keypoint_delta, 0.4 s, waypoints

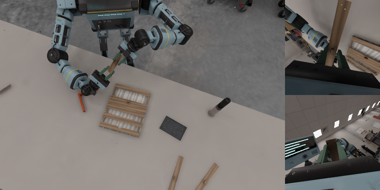R -146 813 536, 69 -68 25, 71 55 -45, 29. L -114 847 627, -69 68 -25, 71 55 -45, 30. Base. Camera 1811, 4 90 43, 100 -5 0

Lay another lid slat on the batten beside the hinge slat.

R500500500520516487480484513 L500500500479483514521515487 B500500500
